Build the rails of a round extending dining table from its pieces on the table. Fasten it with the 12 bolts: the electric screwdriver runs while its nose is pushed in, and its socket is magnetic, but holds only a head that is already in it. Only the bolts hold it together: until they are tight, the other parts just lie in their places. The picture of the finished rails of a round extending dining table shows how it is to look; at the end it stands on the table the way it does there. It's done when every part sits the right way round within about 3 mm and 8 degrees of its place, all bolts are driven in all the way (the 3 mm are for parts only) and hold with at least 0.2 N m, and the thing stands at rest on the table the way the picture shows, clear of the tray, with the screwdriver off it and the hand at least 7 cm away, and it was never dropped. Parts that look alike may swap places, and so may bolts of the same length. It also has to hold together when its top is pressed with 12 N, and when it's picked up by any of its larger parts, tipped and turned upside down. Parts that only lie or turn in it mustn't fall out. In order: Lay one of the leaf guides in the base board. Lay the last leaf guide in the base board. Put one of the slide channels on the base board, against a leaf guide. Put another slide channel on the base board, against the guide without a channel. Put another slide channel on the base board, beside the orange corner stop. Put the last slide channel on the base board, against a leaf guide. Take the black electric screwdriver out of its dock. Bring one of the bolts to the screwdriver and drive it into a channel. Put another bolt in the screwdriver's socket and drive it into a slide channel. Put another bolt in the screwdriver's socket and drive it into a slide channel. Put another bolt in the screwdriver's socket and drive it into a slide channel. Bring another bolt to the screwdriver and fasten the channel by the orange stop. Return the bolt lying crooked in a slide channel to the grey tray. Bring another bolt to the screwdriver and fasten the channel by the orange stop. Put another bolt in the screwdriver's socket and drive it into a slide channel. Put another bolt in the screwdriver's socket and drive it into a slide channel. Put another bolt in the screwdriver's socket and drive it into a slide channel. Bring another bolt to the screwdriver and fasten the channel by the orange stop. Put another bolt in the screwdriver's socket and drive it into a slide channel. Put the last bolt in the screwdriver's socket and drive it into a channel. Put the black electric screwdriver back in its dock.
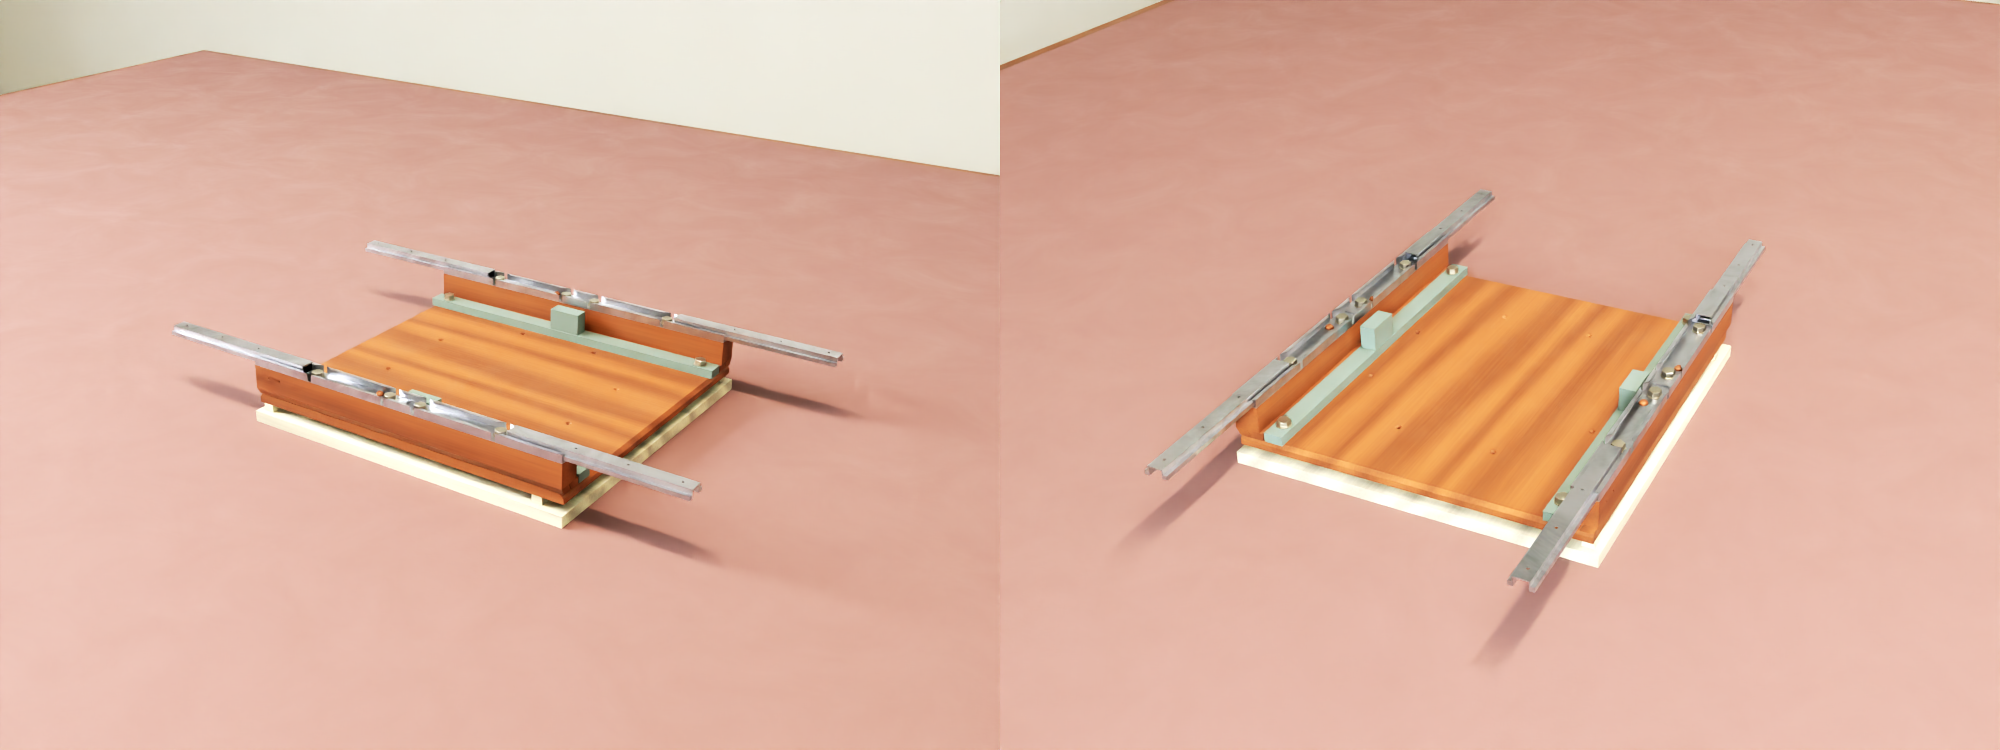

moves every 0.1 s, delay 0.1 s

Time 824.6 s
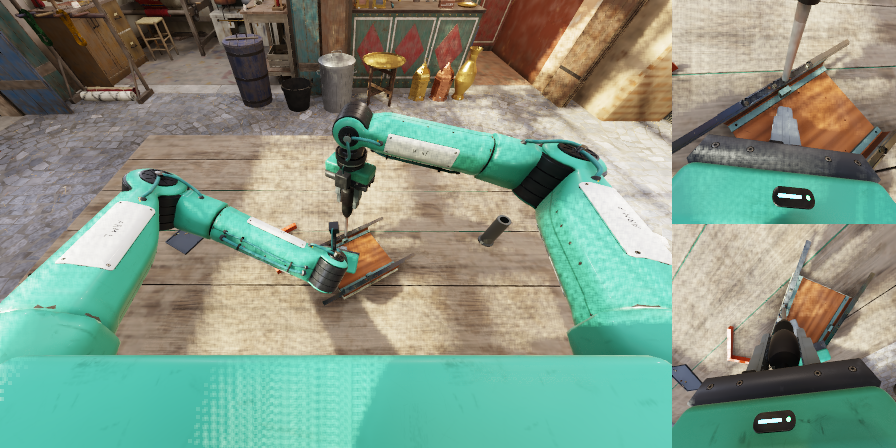C552 R502618360499600499586500448037e589570329 L500659348520570569596499472000e406584331 E500552

hold
hold
R500502500
R500504500
R500504500
hold
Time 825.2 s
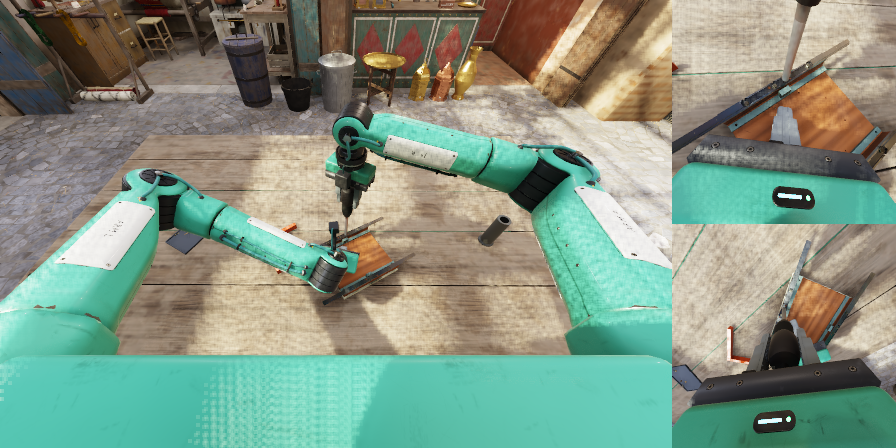C552 R502619360499600498586500448037e589573329 L500658348520570569596499472000e406584331 E500552

R500503499
hold
hold
R500504500
hold
